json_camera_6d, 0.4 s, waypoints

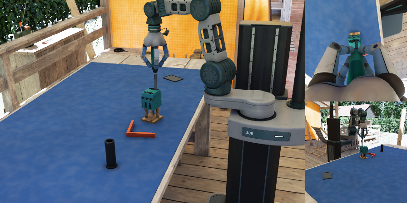R 13 -179 1765, 3 92 40, 12 39 -91, 28, tips 0 -20 156, 22 0 156, 0 27 157, -24 0 157. Base. Camera 823, -3 -92 -40
{"arm": {"position": [0.013, -0.179, 1.765], "rotation": [0.992, -0.072, 0.100, 0.121, 0.393, -0.912], "gripper": 0.028, "thumb": [0.000, -0.020, 0.156], "index": [0.022, 0.000, 0.156], "middle": [0.000, 0.027, 0.157], "ring": [-0.024, 0.000, 0.157]}, "base": [0.000, 0.000, 0.000]}

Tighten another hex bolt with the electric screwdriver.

{"arm": {"position": [0.013, -0.172, 1.768], "rotation": [0.992, -0.074, 0.099, 0.120, 0.392, -0.912], "gripper": 0.013, "thumb": [0.000, 0.005, 0.140], "index": [-0.018, 0.000, 0.129], "middle": [0.000, -0.015, 0.129], "ring": [0.016, 0.000, 0.129]}, "base": [0.000, 0.000, 0.000]}
